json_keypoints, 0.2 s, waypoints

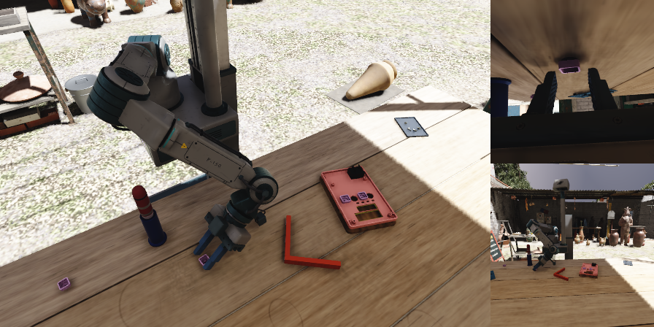R 175 557 26, 75 5 -66, -6 100 0, 37. Base. Camera 272 927 688, -37 -62 -69, -85 53 -2
{"arm": {"points": [85.6, 551.1, 105.6, 177.1, 528.2, 26.1, 173.7, 585.1, 26.3]}, "base": [0.0, 0.0, 0.000]}

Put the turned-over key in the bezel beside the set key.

{"arm": {"points": [103.6, 563.1, 127.9, 174.5, 528.2, 33.2, 180.1, 584.9, 33.7]}, "base": [0.2, 0.0, 0.000]}
